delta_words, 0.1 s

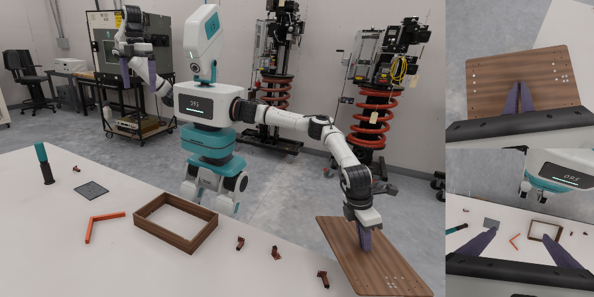R -332 177 1001, 0 100 1, 90 0 -44, 128. L 470 565 575, 35 94 -1, 0 -1 -100, 7. Base. Camera 687, 1 40 92, 100 -4 0

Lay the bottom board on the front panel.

R left 9 away 11 cw 2 L left 25 up 1 near 18 cw 2 close 7 B500500531
